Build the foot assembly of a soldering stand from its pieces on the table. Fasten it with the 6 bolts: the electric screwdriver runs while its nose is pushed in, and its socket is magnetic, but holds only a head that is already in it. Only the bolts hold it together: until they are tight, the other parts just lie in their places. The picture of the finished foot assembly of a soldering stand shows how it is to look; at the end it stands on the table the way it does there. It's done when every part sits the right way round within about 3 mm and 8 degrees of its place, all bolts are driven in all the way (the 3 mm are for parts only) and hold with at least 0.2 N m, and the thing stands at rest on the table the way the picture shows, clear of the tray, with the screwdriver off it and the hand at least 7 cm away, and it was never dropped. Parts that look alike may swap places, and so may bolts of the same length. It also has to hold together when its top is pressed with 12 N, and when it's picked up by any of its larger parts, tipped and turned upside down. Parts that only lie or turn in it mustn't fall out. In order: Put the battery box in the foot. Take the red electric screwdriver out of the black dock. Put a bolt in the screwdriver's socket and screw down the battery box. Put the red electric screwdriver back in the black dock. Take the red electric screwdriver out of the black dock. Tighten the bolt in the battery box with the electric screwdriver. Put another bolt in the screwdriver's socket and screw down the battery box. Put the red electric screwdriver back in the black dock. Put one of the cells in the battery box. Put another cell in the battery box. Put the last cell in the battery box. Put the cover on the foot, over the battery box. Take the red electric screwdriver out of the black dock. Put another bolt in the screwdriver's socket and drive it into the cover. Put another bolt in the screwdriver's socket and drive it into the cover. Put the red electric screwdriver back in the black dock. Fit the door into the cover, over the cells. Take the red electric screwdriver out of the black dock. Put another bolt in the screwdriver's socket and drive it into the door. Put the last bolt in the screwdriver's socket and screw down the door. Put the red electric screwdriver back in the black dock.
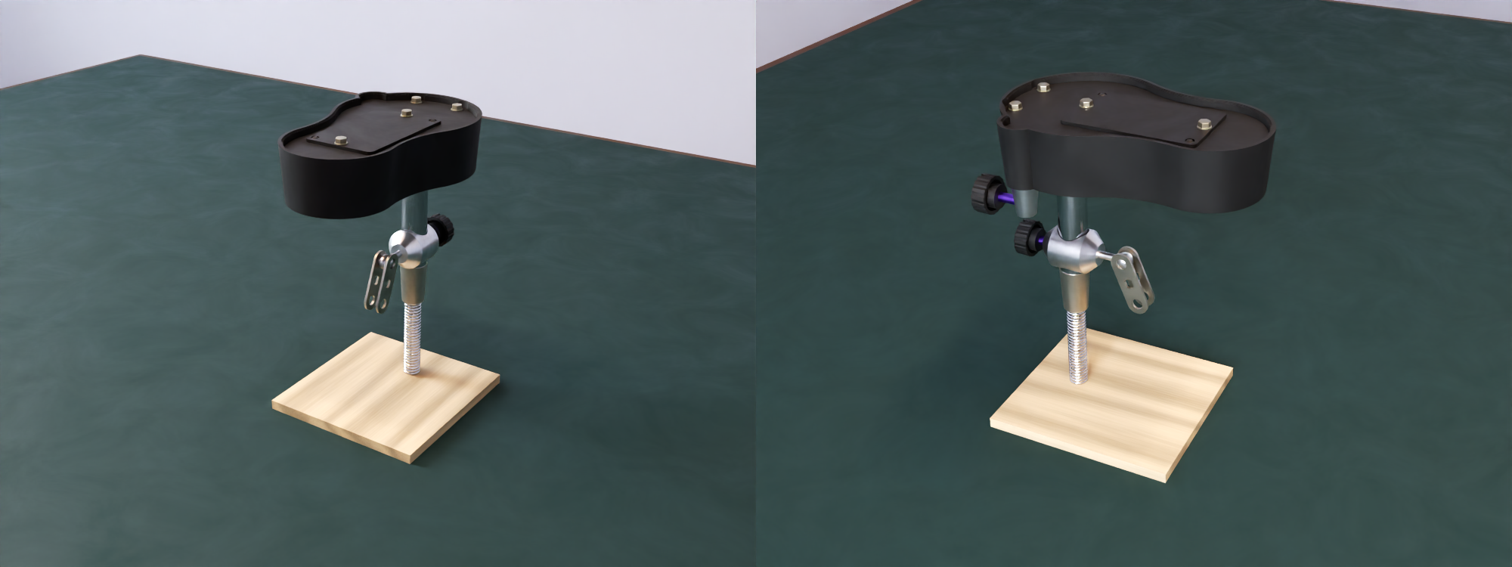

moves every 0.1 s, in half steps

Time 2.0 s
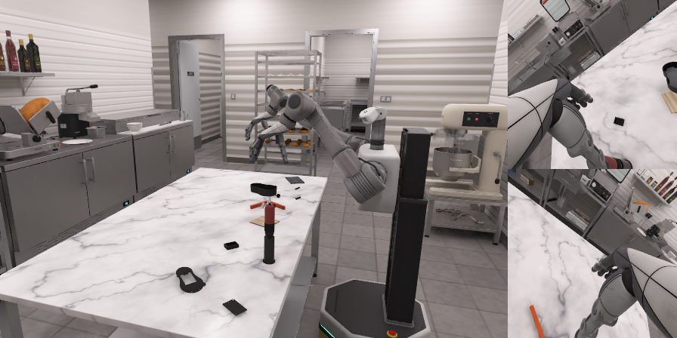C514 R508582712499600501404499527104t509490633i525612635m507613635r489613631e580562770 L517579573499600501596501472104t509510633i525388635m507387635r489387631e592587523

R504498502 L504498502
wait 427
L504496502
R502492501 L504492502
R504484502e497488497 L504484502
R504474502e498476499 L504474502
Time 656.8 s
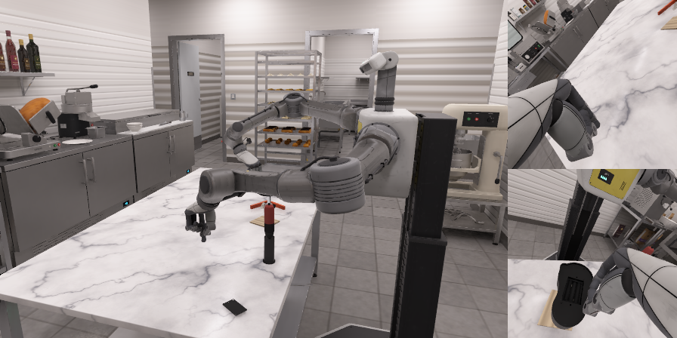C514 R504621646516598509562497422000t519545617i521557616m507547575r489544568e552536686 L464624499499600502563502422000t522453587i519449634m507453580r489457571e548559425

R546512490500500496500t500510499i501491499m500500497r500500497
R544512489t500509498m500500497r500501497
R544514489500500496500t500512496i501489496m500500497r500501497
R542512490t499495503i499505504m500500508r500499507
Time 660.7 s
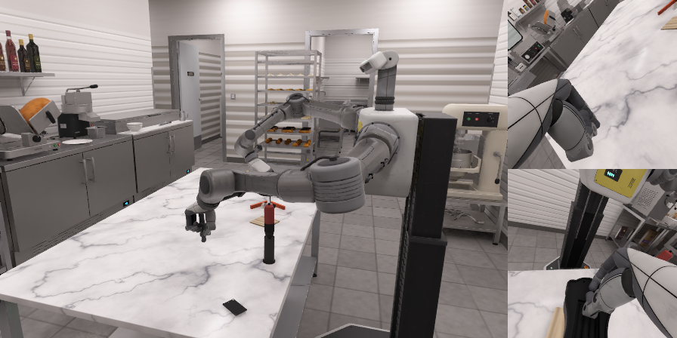C514 R518629643520597510562495422000t518541622i519560623m507547580r489543571e555536690 L464624499499600502563502422000t522453587i519449634m507453580r489457571e548559425

hold
hold
hold
Re558708557
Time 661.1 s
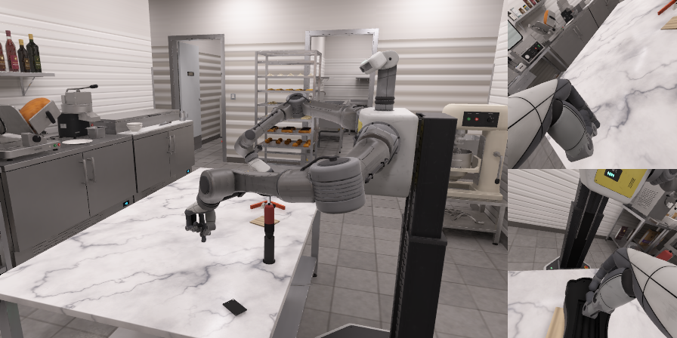C514 R518629642520597510563495422000t518541623i519560623m507547580r489543571e555536690 L464624499499600502563502422000t522453587i519449634m507453580r489457571e548559425

hold
R503498519t500500501
R502496516t500499500
R498490495500500500500i500501500
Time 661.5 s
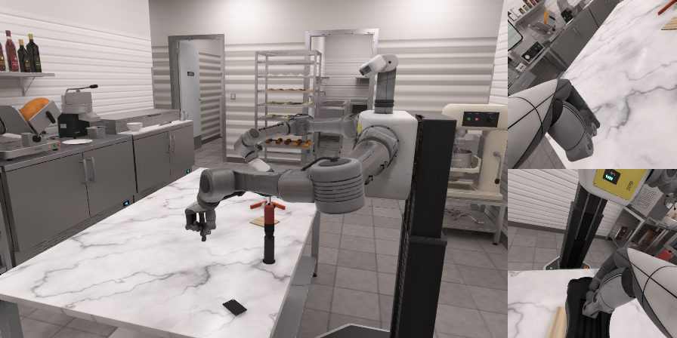C514 R518629643520597510562495422000t518541622i519560624m507547580r489543571e563562698 L464624499499600501563502422000t522453587i519449634m507453580r489457571e548559424

R492484490
R482476485t499495500i499505500
R475474482t500498500i500502500
R472474479t499496500i499504500
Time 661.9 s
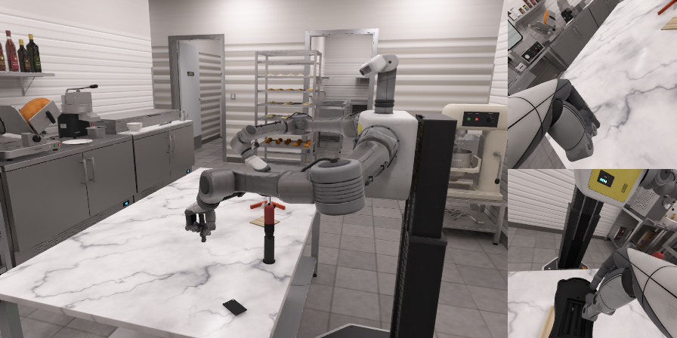C514 R514624639520597509562495422002t518538622i519564623m507547580r489543571e560561695 L464624499499600502563502422000t522453587i519449634m507453580r489457571e548560424

R473476477t500498500
R480482482t499495500i499505500
R490490489t499493500i499507500
R497494497t499490500i499509500
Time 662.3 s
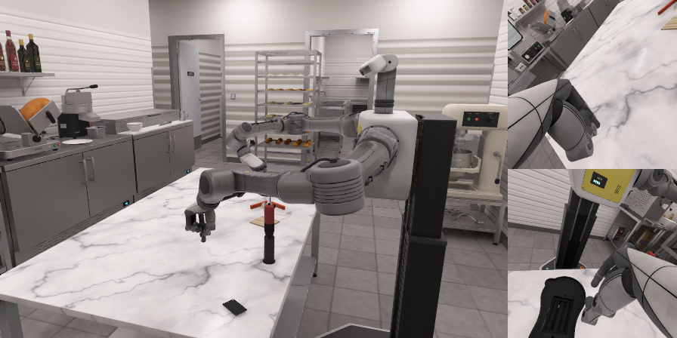C514 R510621636520597510562495422011t516531622i518571623m507547580r489543571e555560691 L464624499499600502563502422000t522453587i519449634m507453580r489457571e548559425

Rt499490500i499509500
hold
hold
Rt500499500
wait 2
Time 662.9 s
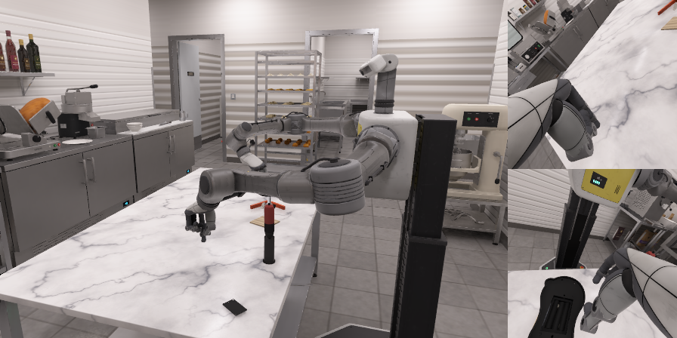C514 R510621636520597509562495422023t515523622i517578624m507547580r489543571e555560691 L464624499499600502563502422000t522453587i519449634m507453580r489457571e548559424

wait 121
R503498503499500502500
R502498510495496506500
R503498519490490513500
R504496530484484521500
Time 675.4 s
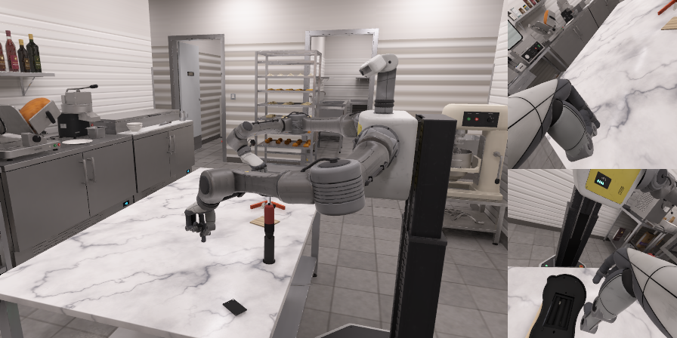C514 R509621637515599507565495424023t515523622i517578624m507547580r489543571e557560693 L464624499499600502563502422000t522453587i519449634m507453580r489457571e548559425

R504494539480478526500
R504494544476478529500e543500537
R504496539480480526500
R505496528485486518500
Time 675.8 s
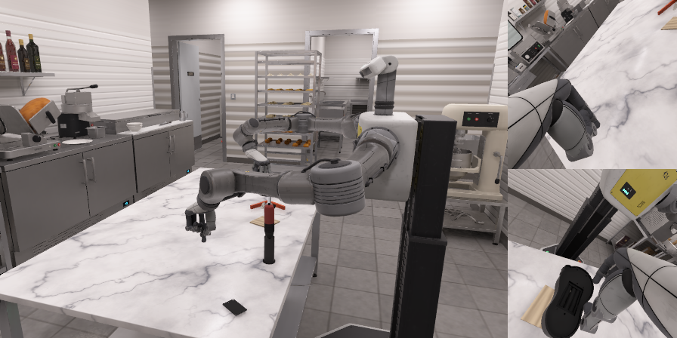C514 R509620645496600492576498435023t515523622i517578624m507547580r489543571e566560701 L464624499499600502563502422000t522453587i519449634m507453580r489457571e548560424

R502496516491492509500
R501500507496496505500
hold
hold
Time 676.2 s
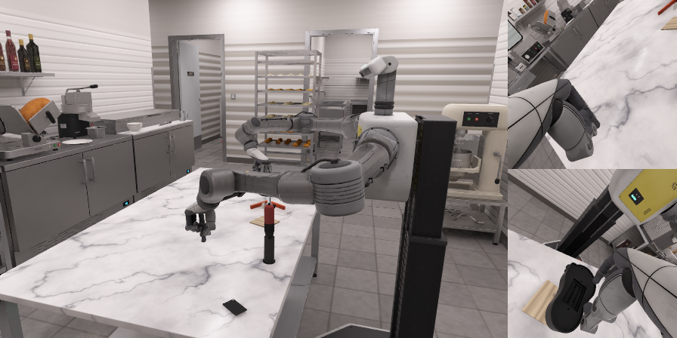C514 R509620647492599488579499438023t515523622i517578624m507547580r489543571e569560702 L464624499499600502563502422000t522453587i519449634m507453580r489457571e548560424

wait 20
R503498499
R495498491503500497500
R488498479510500493500
R470498460517500488500
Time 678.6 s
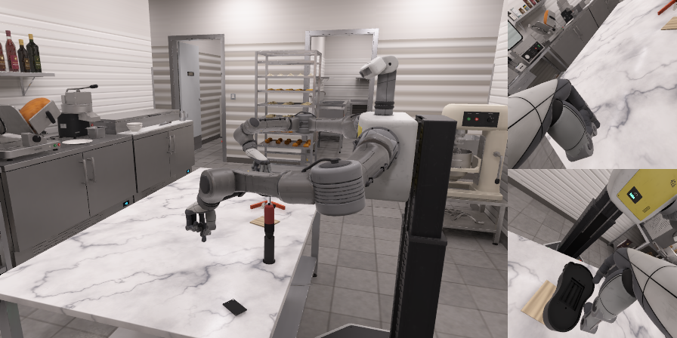C514 R507620645494599491579499438023t515523622i517578624m507547580r489543571e565560700 L464624499499600501563502422000t522453587i519449634m507453580r489457571e548560424

R455498440523500484500
R449500429526500481500
R450500427529500480500e405492389
R460500443523500484500
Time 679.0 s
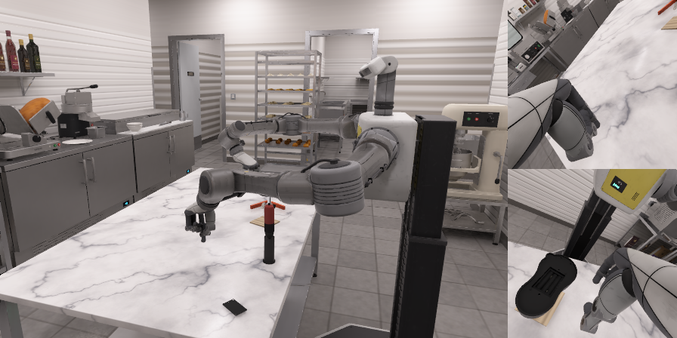C514 R497620632508599508579498438023t515523622i517578624m507547580r489543571e547560681 L464624499499600501563502422000t522453587i519449634m507453580r489457571e548560424

R473498462516500490500
R490498482508500497500
R500498496
hold
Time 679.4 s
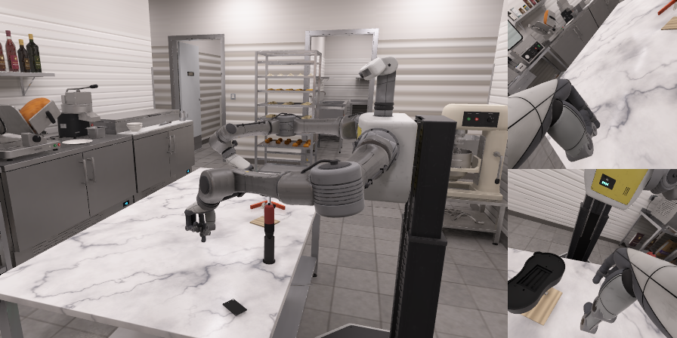C514 R494620627513598516578499438023t515523622i517578624m507547580r489543571e541559672 L464624499499600502563502422000t522453587i519449634m507453580r489457571e548560424

hold
R502498501500500500500
hold
hold
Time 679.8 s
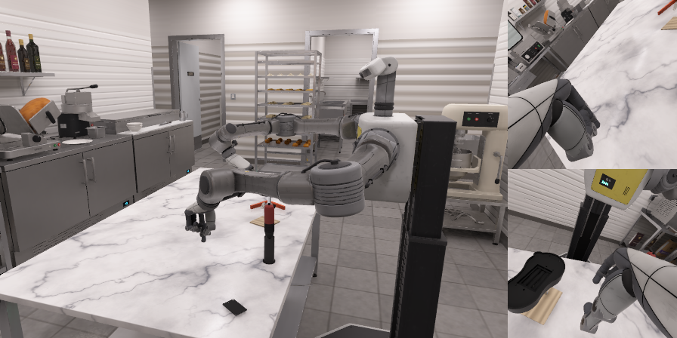C514 R493620627513598516578499438023t515523622i517578624m507547580r489543571e540559672 L464624499499600502563502422000t522453587i519449634m507453580r489457571e548560424

hold
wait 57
Rt500501499i500499501
Rt502507496i500494507
Rt504518484i500483511
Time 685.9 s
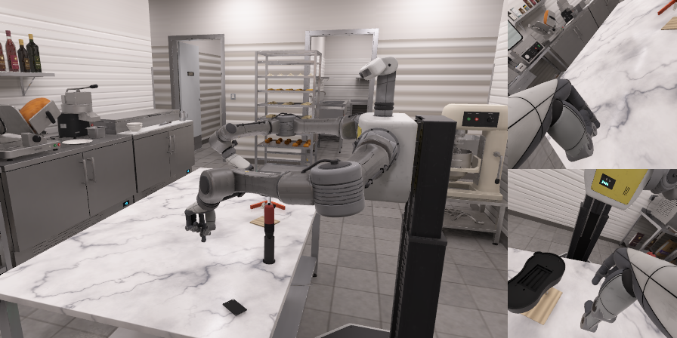C514 R493620627513598516578499438017t516528619i517575629m507547580r489543571e540559672 L464624499499600502563502422000t522453587i519449634m507453580r489457571e548560424

Rt506522473i501479509
Rt505517471i502480503
Rt503506481
Ri501494498
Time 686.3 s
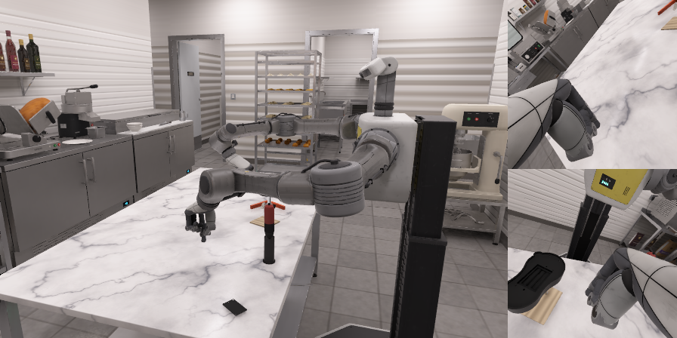C514 R493620627513598516578499438000t522548589i519552635m507547580r489543571e540559672 L464624499499600502563502422000t522453587i519449634m507453580r489457571e548560424

Rt500499498
Rt500500498
Ri500502501
Ri500502501
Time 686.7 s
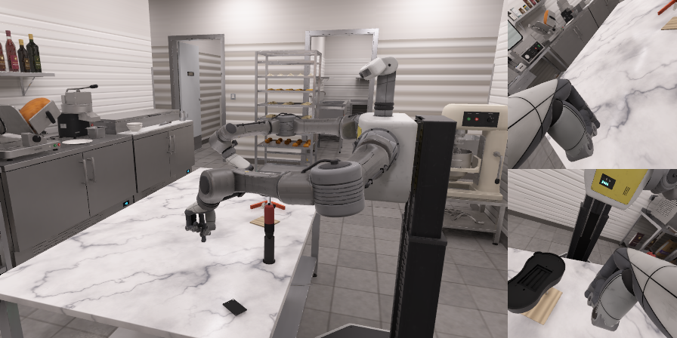C514 R493620627513598516578499438000t522547587i519550634m507547580r489543571e540559672 L464624499499600502563502422000t522453587i519449634m507453580r489457571e548560424

hold
R504500502
R511502514496502494500
R519506531489504486500
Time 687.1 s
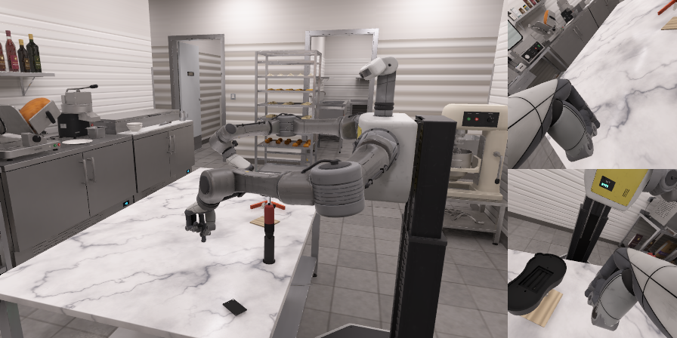C514 R495620628516598514578496437000t522547587i519551634m507547580r489543571e541560673 L464624499499600502563502422000t522453587i519449634m507453580r489457571e548560424

R526508545484506482500e509504515
R532508552481506478500e509498515
R532506552482506477500
R532510550482506477500
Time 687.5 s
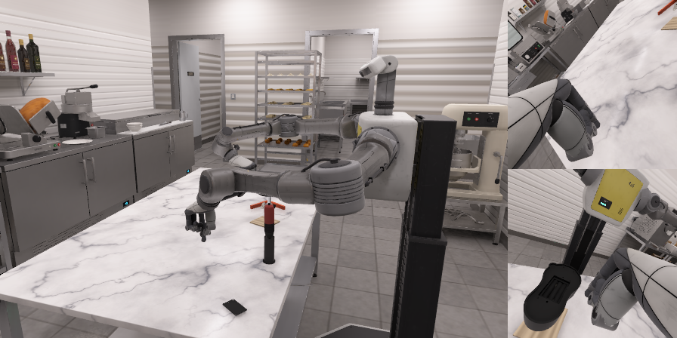C514 R501622638532595500573476436000t522547587i519551634m507547580r489543571e544561677 L464624499499600502563502422000t522453587i519449634m507453580r489457571e548560424

R532512550480506476500e507530508
R532512552482506477500e500506500
R530512544485504480500e492486490
R525512533490502484500e486478483 Le495508502
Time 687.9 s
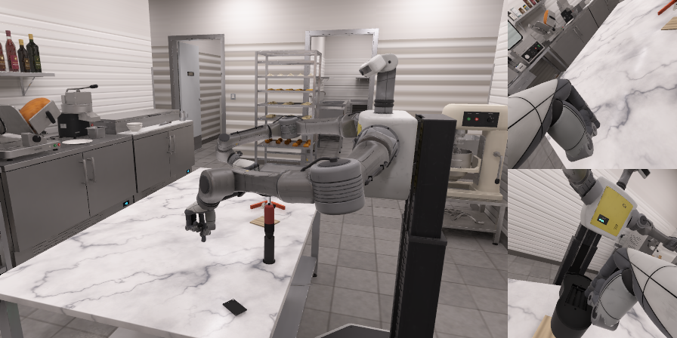C514 R508625647546588486565457438000t522547587i519551634m507547580r489543571e546562679 L464624499499600502562502422000t522453587i519449634m507453580r489457571e548559424

R516514518495502491500
R506514507e489504486
R503506503
R503508503
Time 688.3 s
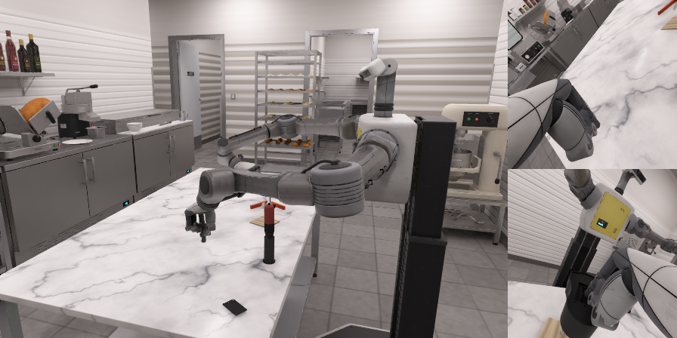C514 R509628648548587485564454438000t522547587i519551634m507547580r489543571e544561678 L464624499499600502563502422000t522453587i519449634m507453580r489457571e548561424

R505502504
hold
R505498502
hold
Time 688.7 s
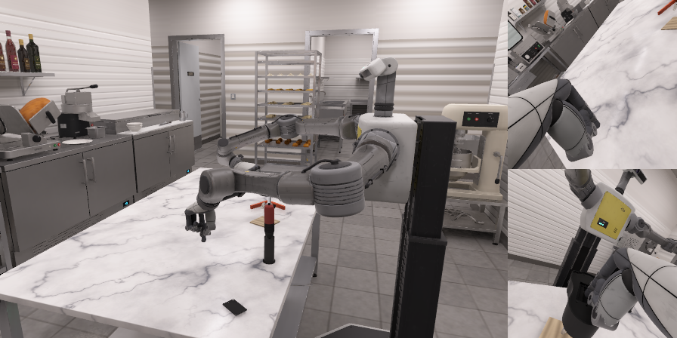C514 R509628649548587485564454438000t522547587i519551634m507547580r489543571e544561678 L464624499499600502563502422000t522453587i519449634m507453580r489457571e548561424

R504496502
R504492502
R504484502
R504478502
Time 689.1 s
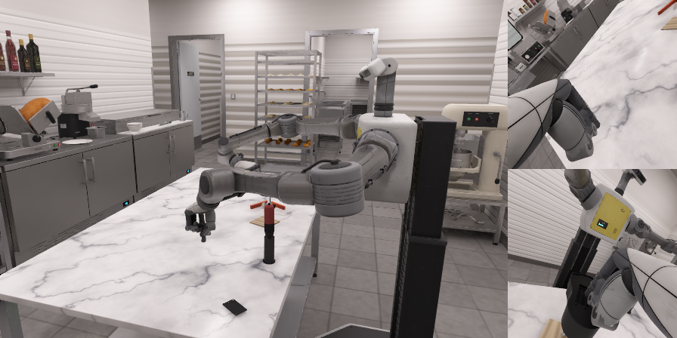C514 R509626649548587485564454438000t522547587i519551634m507547580r489543571e545560679 L464624499499600502563502422000t522453587i519449634m507453580r489457571e548561424

R504474500499500506500
R504474500501498513500
R505478498501498527500e524458530
R507484494501500542500
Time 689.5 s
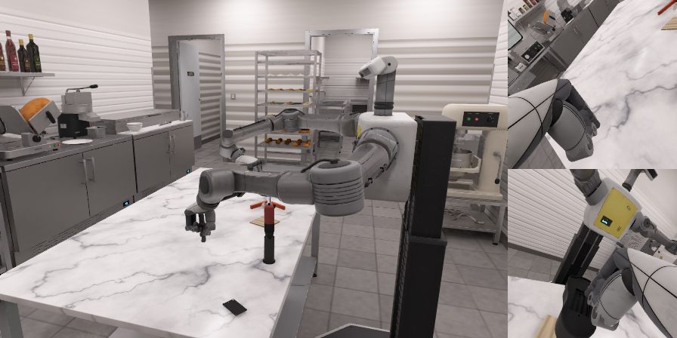C514 R509622648535593487570464438000t522547587i519551634m507547580r489543571e548554683 L464624499499600502562502422000t522453587i519449634m507453580r489457571e548560424

R507486494501500551500
R507490494501500551500
R505488494500498548500
R505492494500498544500
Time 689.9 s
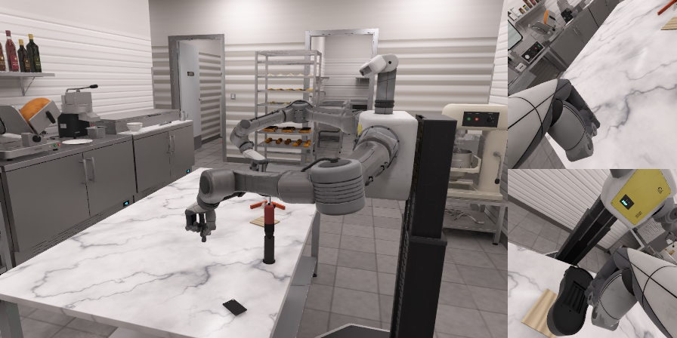C514 R508620647501599488579492439000t522547587i519551634m507547580r489543571e560545695 L464624499499600502563502422000t522453587i519449634m507453580r489457571e548560424

R504494495498500528500
R504496500499500513500
hold
hold
